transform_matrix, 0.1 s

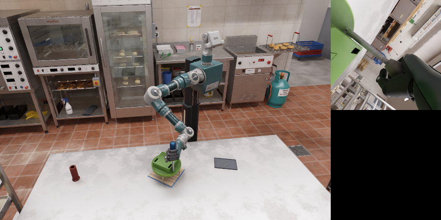R 361 -640 202, -31 -95 -11, 95 -29 -15, 0, tips 35 63 103, 20 36 69, 5 34 69, -9 31 65, -21 30 63. Base. Camera 1152 -1187 1069, -70 51 -50, 60 80 -2
matrix: -0.111 0.946 -0.306 0.361 0.154 -0.288 -0.945 -0.640 -0.982 -0.152 -0.114 0.202; gripper: 0.000; thumb: 0.035 0.063 0.103; index: 0.020 0.036 0.069; middle: 0.005 0.034 0.069; ring: -0.009 0.031 0.065; little: -0.021 0.030 0.063
base: 0.000 0.000 0.000

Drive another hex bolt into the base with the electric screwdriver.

matrix: -0.111 0.946 -0.306 0.360 0.156 -0.287 -0.945 -0.640 -0.982 -0.152 -0.115 0.197; thumb: 0.034 0.065 0.102; index: 0.020 0.045 0.055; middle: 0.005 0.047 0.060; ring: -0.010 0.044 0.054; little: -0.021 0.039 0.047
